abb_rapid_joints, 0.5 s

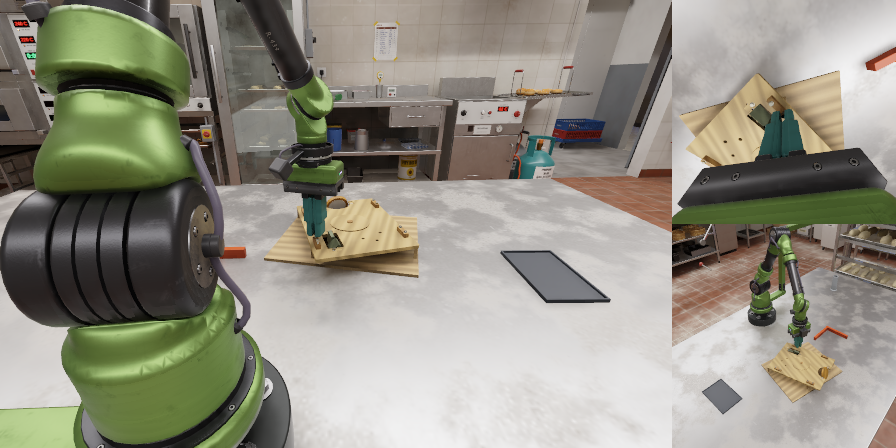R joints -5 22 -24 118 0 49 -21, 345 -99 63, -1 0 -100, 34 94 0, 5. Camera -174 -122 314, 90 -2 -43, -3 -100 -1
MoveAbsJ [-4.6,22.5,-23.6,118.0,-0.2,49.4,-20.5], vmax, fine, tool0;
g_MoveTo 4.9;

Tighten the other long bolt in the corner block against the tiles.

MoveAbsJ [-10.8,23.6,-31.6,118.4,4.4,50.0,9.6], vmax, fine, tool0;
g_MoveTo 5.9;
